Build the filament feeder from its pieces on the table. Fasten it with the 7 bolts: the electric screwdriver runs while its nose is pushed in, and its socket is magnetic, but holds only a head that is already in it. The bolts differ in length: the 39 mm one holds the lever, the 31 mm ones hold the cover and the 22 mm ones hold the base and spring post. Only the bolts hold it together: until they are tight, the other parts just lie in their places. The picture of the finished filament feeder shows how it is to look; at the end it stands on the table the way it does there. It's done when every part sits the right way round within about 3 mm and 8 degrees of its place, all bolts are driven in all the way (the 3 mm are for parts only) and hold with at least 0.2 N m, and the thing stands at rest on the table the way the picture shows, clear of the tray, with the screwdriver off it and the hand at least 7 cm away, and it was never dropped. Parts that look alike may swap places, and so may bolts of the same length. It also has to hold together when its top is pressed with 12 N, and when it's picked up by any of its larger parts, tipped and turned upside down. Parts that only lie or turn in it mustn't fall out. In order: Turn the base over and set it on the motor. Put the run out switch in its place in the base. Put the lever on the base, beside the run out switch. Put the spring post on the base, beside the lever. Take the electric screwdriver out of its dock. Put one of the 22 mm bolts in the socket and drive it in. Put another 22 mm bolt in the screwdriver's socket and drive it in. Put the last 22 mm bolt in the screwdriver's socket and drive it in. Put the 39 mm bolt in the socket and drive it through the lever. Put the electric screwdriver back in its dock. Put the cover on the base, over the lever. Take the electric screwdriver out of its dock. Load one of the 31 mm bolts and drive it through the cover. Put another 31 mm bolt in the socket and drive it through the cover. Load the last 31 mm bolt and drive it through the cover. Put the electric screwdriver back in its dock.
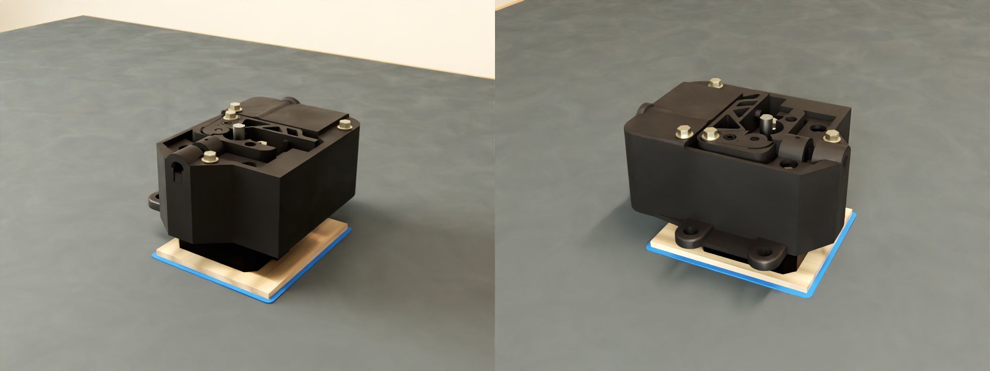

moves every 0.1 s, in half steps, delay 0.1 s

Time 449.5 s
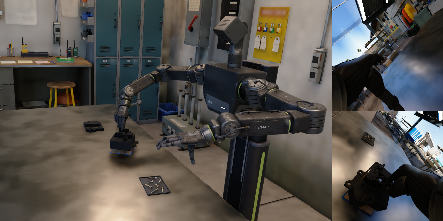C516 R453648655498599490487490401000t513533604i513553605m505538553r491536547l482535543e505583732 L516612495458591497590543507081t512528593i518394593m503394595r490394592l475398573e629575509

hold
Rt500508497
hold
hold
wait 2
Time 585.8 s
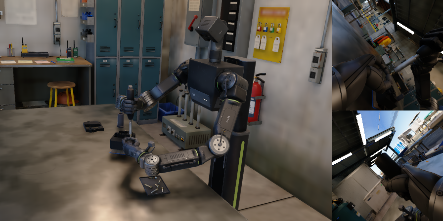C516 R479595586584490446446485417000t530554586i516529561m505528561r493524559l483523557e482620697 L470637595493476597600500507000t515466590i516455591m505463553r492464547l481465543e566633575

L502494501
L502494501
hold
Rm499511485 L501496503501498498500
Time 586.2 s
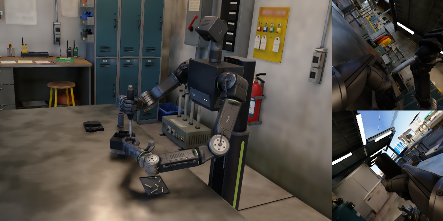C516 R479595586584490446446485417000t530554586i516529561m505528561r493524559l483523557e482620697 L470636595493476597600500507000t515466590i516455591m505463553r492464547l481465543e566633575

L504498502500486496500
L505498503499480493500
Rl498511482 L504498502499494497500
L501498503500514504500
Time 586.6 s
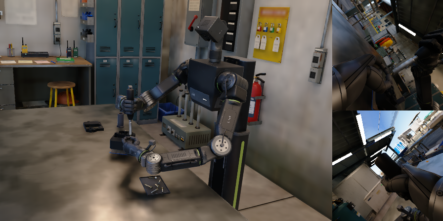C516 R479595586584490446446485417000t530554586i516529561m504528561r493524558l483523557e482620697 L469636595487477596599498513000t515466590i516455591m505463553r492464547l481465543e569634574

L496500503501530512500
L495498502503530512500
L499496502500510504500
L504494502499490497500
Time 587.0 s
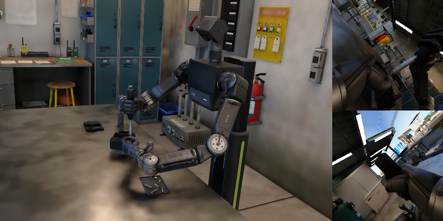C516 R479595586584490446446485417000t530554586i516529561m504528561r493524558l483523557e482620697 L469636595499476597600502502000t515466590i516455591m505463553r492464547l481465543e562632575

L508494502498484495500
L506494501
Rm500511485
hold
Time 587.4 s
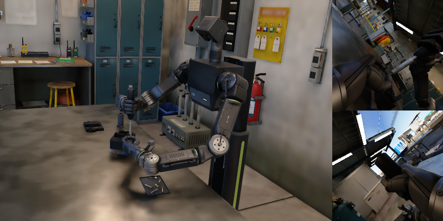C516 R479595586584490447446485417000t530554586i516529561m504528561r493524558l483523557e482620697 L470635595494476597600500507000t516466590i516455591m505463553r492464547l481465543e566633575

Rt498508495
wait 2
Rr498512483
Lt501485488
hold
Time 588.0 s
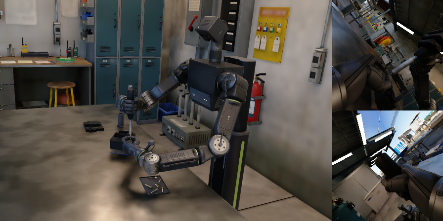C516 R479595586584490447446485417000t530554586i516529561m504528561r493524558l483523557e482620697 L470635595493476597600500507000t516466590i516455591m505463553r492464547l481465543e566633575

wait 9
Rr499513483
hold
hold
Rt499508495m500511484
hold
hold
hold
hold
hold
hold
hold
hold
Rt497509495
hold
hold
hold
hold
hold
hold
Rt498509494m500511485
hold
hold
hold
Rt498509494
hold
hold
Rt497509493
hold
hold
hold
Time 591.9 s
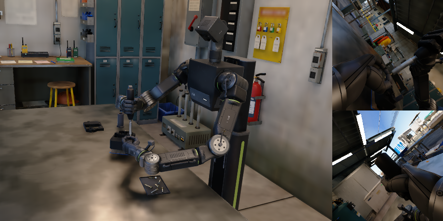C516 R479595586584490447446485417000t531555585i516529561m505528561r493524558l483523557e482620697 L470635595493476597600500507000t515466590i516455591m505463553r492464547l481465543e566633575

Rt498508495
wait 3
Rt498508495
hold
Rr498513483
hold
L501500503t501488492i502511494
Lt500496497i501504498
Lt500501500i500499500
Lt500502500
Lt500502500i499498500
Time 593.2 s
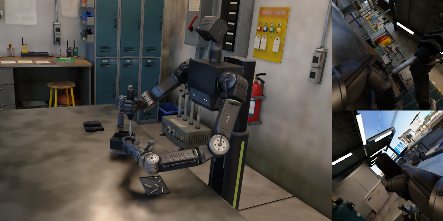C516 R479595586584490446446485417000t531555585i516529561m505528561r493524558l483523557e482620697 L469636595493476597600500507000t515467590i516455592m505463553r492464547l481465543e566633575

Rt497508495 Lt500503500i499497500
Rm499511485 Lt500506500i499494500m500501503r500500501l500501502
Lt499507500i499493500m500500505r500503503l500501503
Li499494500m500500505r500502505l501502504
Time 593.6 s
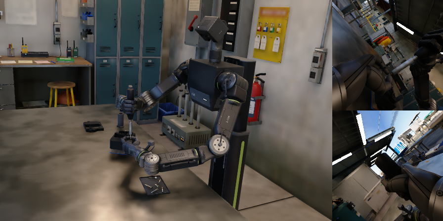C516 R479595586584490446446485417000t530555585i516529561m505528561r493524558l483523557e482620697 L469636595493476597600500507000t515470590i515451592m505463554r492464547l481465543e566633575

Lm500500505r500501503l501501504
Lt500502500m500500504r500500502
Lm500500503r500500502l500500502
R502498505 Lm500500502
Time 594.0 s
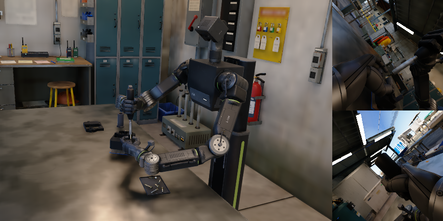C516 R479595586584490446446485417000t530555585i516529561m504528561r492524558l483523557e482620697 L469636595493476597600500507009t514475590i514445592m505463560r492466552l482467548e566633575

R502496523 Lr500500502l500500502
R500494547501502503500 Lr500500502
R495500580501506503500e496510578
R492508603498512504500t498508495
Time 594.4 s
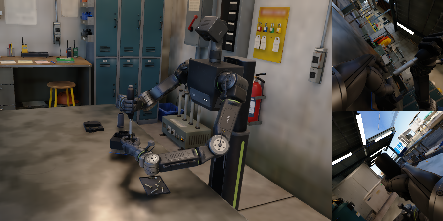C516 R479595589584491446445485418000t530555585i516529561m504528561r492524558l483523557e482620700 L469636594493476597600500507009t515476590i514445592m505464562r492466554l482467550e566633575

R490516622498516504500m500511485r499513483e513520624
R490520631498518504500i502508481
R493520634499518502500
R495520635499516502500e544508630
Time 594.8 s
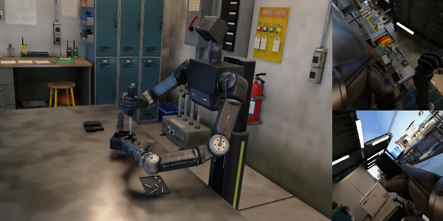C516 R477597607579492439438484423000t530555585i516529561m504528561r493524558l483523557e483623719 L469636595493476597600500507009t515476590i514445592m505464562r492466555l482467550e566633575

R495520633498516504500
R494520632500516504500
R493520630500518504500
R492524623498516504500
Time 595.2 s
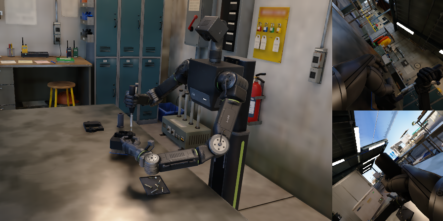C516 R475601626572492431431483430000t531555585i517529561m504528561r493524558l483523557e492625742 L469636595493476597600500507009t515476590i514445592m505464562r492466555l482467550e566633575

R494536595499512502500
R496546563e553514537
R500546531499502502500 L503498499
R503536512
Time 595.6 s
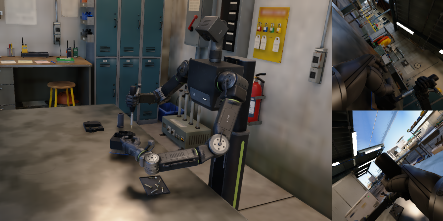C516 R473607646565493424425482437000t531555585i517529561m504528561r493524558l483523557e503625755 L469635595493476597600500507009t515476590i514445592m505464562r492466555l482467550e566633575

R503522504
R504512502
hold
hold
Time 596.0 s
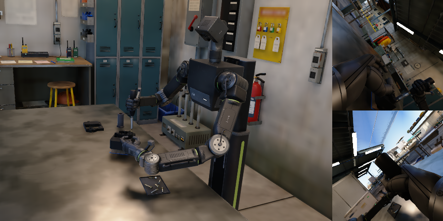C516 R473611647565492424424482437000t531555585i517529561m504528561r493524558l483523557e507628755 L469635595493476597600500507009t515476590i514445592m505464562r492466555l482467550e566633575

Rt498508495i501508481
hold
Rm500510485
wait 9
Rr498513484
hold
hold
hold
hold
hold
hold
Rr498512483
hold
hold
hold
hold
hold
hold
Rr499512483
hold
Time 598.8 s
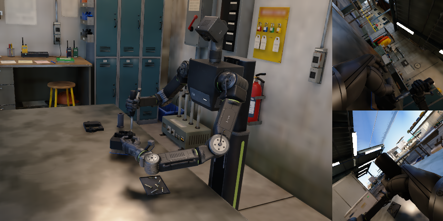C516 R473612648565493424425481437000t531555586i516529561m505528561r492524558l483523557e507628755 L469635595493476597600500507009t515476590i514445592m505464562r492466555l482467550e566633575

Ri501509482l499511481
hold
hold
hold
hold
hold
hold
hold
Rl498511482
hold
hold
Rt497508495
hold
hold
hold
hold
hold
hold
hold
hold
hold
Rt498508495i502509482
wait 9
Rl499512482
hold
hold
hold
hold
Rt498508495
Rl498511482
hold
hold
hold
hold
hold
hold
hold
Ri501509482
hold
hold
hold
hold
hold
hold
Rm500511485
hold
R504500500
R506502501
R507504499
R504504500r499512482
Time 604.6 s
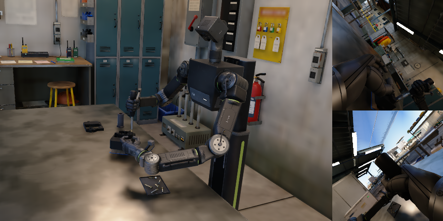C516 R473613648565493424425481437000t531555586i516529561m505528561r493524558l483523557e507628755 L469635595493476597600500507009t515476590i514445592m505464562r492466555l482467550e566633575

R503504499
R503504499
R503504499
R503504499
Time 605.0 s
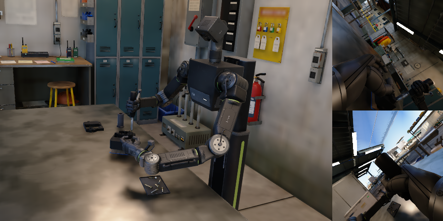C516 R474614647565493424425481437000t531555586i516529561m505528561r493524558l483523557e508629754 L469635595493476597600500507009t515476590i514445592m505464562r492466555l482467550e566633575

R502504501
R502504501
R503504499
R501506498
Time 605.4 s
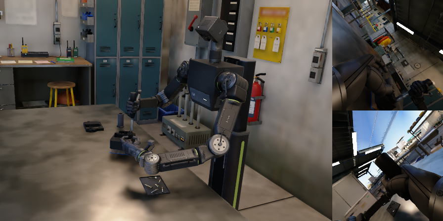C516 R474615647565492424425481437000t531555586i516529561m505528561r493524558l483523557e508629754 L469635595493476597600500507009t515476590i514445592m505464562r492466555l482467550e566633575

R501508498
R501506498r499513483
Rm499511485
R503500499
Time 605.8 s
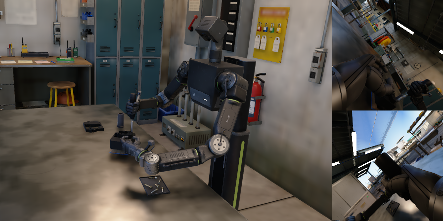C516 R473616647565493424424482437000t531555586i516529561m505528561r493524558l483523557e508630753 L470635595493476597600500507009t515476590i514445592m505464562r492466555l482467550e566633575

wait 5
Rr498512483
Rm500511485
hold
R502500501
R502504501
R502508501
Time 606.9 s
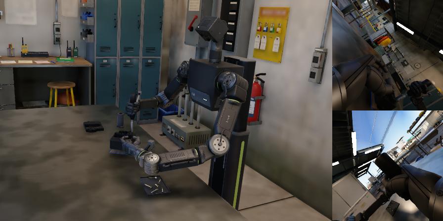C516 R473616647565493424424482437000t531555586i516529561m504528561r493524558l483523557e508630753 L469635595493476597600500507009t515476590i514445592m505464562r492466555l482467550e566633575

R503510499
R503510499
R503512499
hold
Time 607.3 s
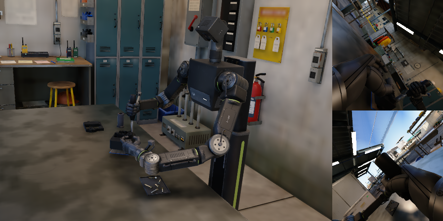C516 R474618647565493424425482437000t531555586i516529561m505528561r493524558l483523557e509630753 L470635595493476597600500507009t515476590i514445592m505464562r492466555l482467550e566633575

hold
hold
hold
R502506501
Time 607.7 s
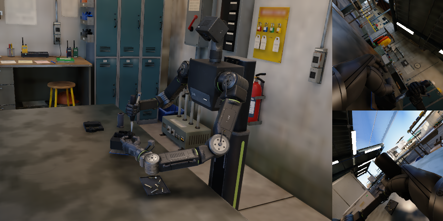C516 R474618647565494424425481437000t531555586i516529561m505528561r493524558l483523557e509630753 L470635595493476597600500507009t515476590i514445592m505464562r492466555l482467550e566633575

hold
R502508501i502509482
hold
hold
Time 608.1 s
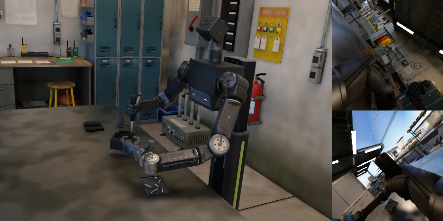C516 R474619647565495424425481437000t531555586i516529561m505528561r493524558l483523557e509630753 L470635595493476597600500507009t515476590i514445592m505464562r492466555l482467550e566633575

R500508500
hold
hold
hold
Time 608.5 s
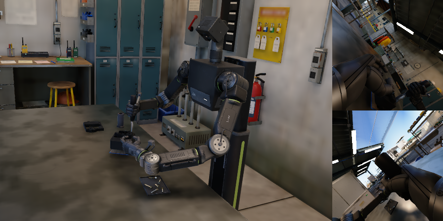C516 R474619647565495424425481437000t531555586i517529561m505528561r493524558l483523558e509630753 L470635595493476597600500507009t515476590i514445592m505464562r492466555l482467550e566633575

hold
Ri501509482
R500508500
R500510500
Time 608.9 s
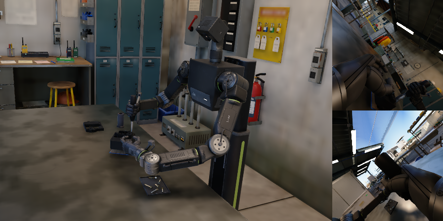C516 R474619647565495424425481437000t531555586i517529561m505528561r493524558l483523558e509630753 L470635595493476597600500507009t515476590i514445592m505464562r492466555l482467550e565633575

hold
R500508500r498513484
hold
hold
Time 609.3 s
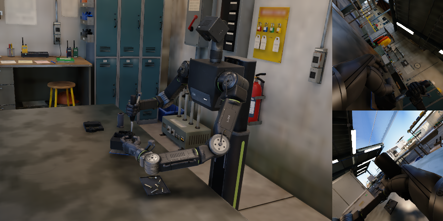C516 R474619647565495424425481437000t531555586i517529561m505528561r493524558l483523558e508630753 L470635595493476597600500507009t515476590i514445592m505464562r492466555l482467550e565633575

hold
Rl498511481
hold
hold
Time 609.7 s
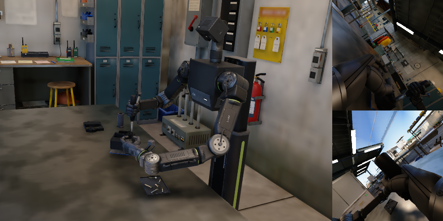C516 R474619647565495424425482437000t531555586i517529561m505528561r493524559l483523558e508630753 L470635595493476597600500507009t515476590i514445592m505464562r492466555l482467550e565633575

hold
hold
R502510501i500509482
hold
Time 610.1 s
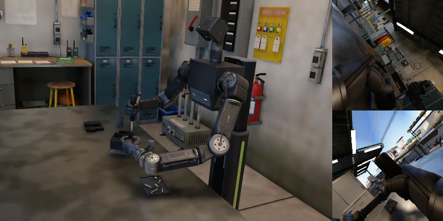C516 R474619647565495424425482437000t531554586i517529561m505528561r493524559l483523558e508630753 L470635595493476597600500507009t515476590i514445592m505464562r492466555l482467550e565633575

R500508500r499512483l499511480
hold
hold
hold
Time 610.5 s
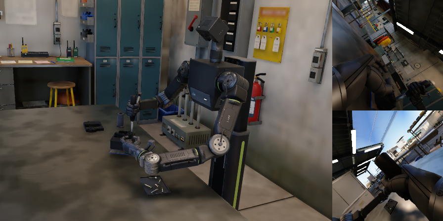C516 R474619647565495424425482437000t531554586i516529561m505528561r493524559l483523558e508630753 L470635595493476597600500507009t515476590i514445592m505464562r492466555l482467550e565633575

Ri501509481l498511480
hold
hold
hold
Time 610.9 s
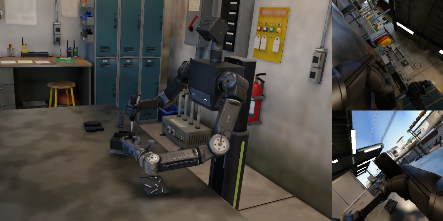C516 R474619647565495424425482437000t531554586i516529561m505528561r493524559l483523558e509630753 L470635595493476597600500507009t515476590i514445592m505464562r492466555l482467550e565633575

hold
hold
hold
hold
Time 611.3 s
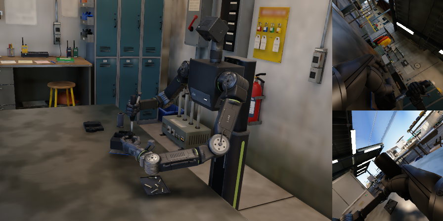C516 R474619647565495424425482437000t531554586i516529561m505528561r493524559l482523558e509630753 L470635595493476597600500507009t515476590i514445592m505464562r492466555l482467550e565633575

hold
Rl499511479e600600386
Rr498512482
hold
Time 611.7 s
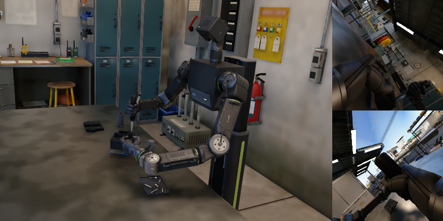C516 R474618647566495425426480436000t531554586i516529561m505527561r493524559l482523558e511633750 L470635595493476597600500507009t515476590i514445592m505464562r492466555l482467550e565633575

hold
hold
hold
R499508502
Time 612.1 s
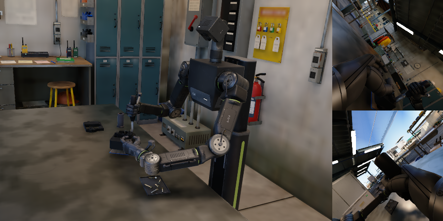C516 R474619647565494424425482437000t531554586i516529561m505527561r493523558l483523558e521642740 L470635595493476597600500507009t515476590i514445592m505464562r492466555l482467550e565633575

Rr498513483
hold
R499508502t497509495l498511480
hold
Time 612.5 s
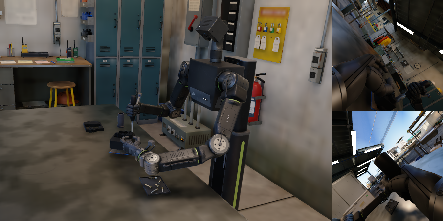C516 R474619647565494424425482437000t531554586i516529561m505527561r493523558l483523558e521642739 L470635595493476597600500507009t515476590i514445592m505464562r492466555l482467550e565633575

R499508502
hold
hold
hold
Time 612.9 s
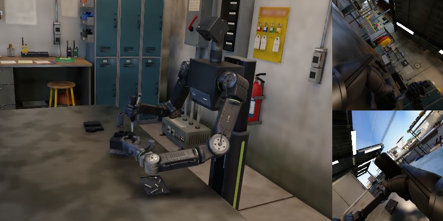C516 R474619647565494424425482437000t531554587i516529561m505527561r493523558l482523558e521642739 L470635595493476597600500507009t515476590i514445592m505464562r492466555l482467550e565633575

R499508502
hold
hold
Rl499512479
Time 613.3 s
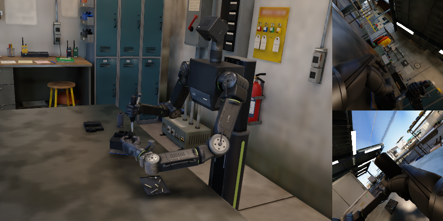C516 R474620647565494424425482437000t531554587i516529561m505527561r493523558l482523558e521642739 L470635595493476597600500507009t515476590i514445592m505464562r492466555l482467550e565633575

Rt498509494
hold
hold
Rr499513483
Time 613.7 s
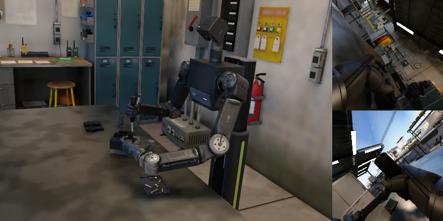C516 R474620647565494424425482437000t531554587i516529561m505527561r493523558l483523558e521642739 L470635595493476597600500507009t515476590i514445592m505464562r492466555l482467550e565633575

Rt497509494
Re514514476
hold
hold
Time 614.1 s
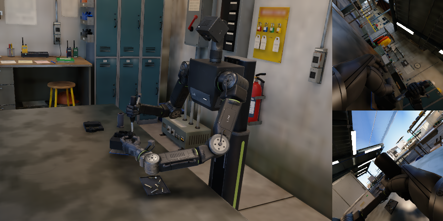C516 R474620647565494424425482437000t531554586i516529561m505527561r493523558l483523558e521643739 L470635595493476597600500507009t515476590i514445592m505464562r492466555l482467550e565633575

hold
R500506500t498509494
Rm499511485l499511480
R500508500
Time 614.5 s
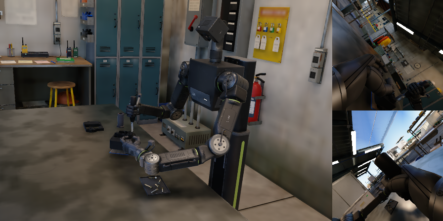C516 R474620647565494424425482437000t531554586i516529561m505527561r493523558l483523558e523644737 L470635595493476597600500507009t515476590i514445592m505464562r492466555l482467550e566633575

hold
hold
hold
R499506502i501508481r498513483
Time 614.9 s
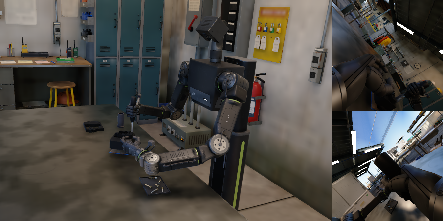C516 R474620647565494424425482437000t531554586i516529561m504527561r493523558l483523558e522644737 L470635595493476597600500507009t515476590i514445592m505464562r492466555l482467550e566633575

R499508502l498511480
hold
Rm500511485
hold
